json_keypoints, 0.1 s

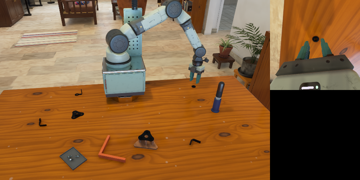R -41 497 55, 1 0 -100, 81 59 0, 40. Camera 1198 -45 817, -83 8 -55, 10 99 -1
{"arm": {"points": [-42.2, 497.2, 174.6, -65.7, 479.4, 54.5, -17.3, 514.6, 54.7]}}

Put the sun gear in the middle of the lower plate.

{"arm": {"points": [-38.2, 497.5, 171.6, -53.6, 472.3, 51.5, -21.4, 522.9, 51.7]}}
